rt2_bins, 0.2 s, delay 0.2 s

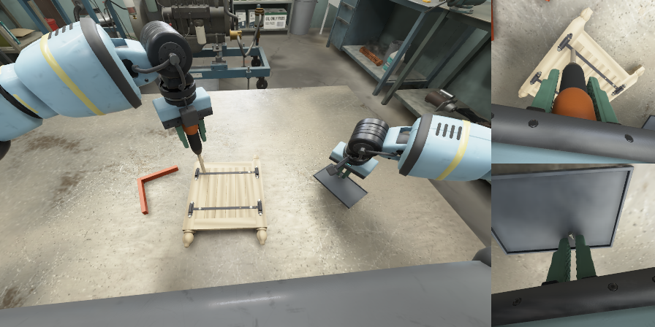R 514 -366 779, 16 -20 -97, 78 63 0, 9. L 545 99 948, 0 0 -100, 42 -91 0, 37. Base. Head -5 52. Camera 200 -6 1272, 61 -5 -79, -9 -100 0

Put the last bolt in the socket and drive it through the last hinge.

0 128 128 128 128 128 128 233 128 128 128 128 128 128 255 128 128 128 128 128
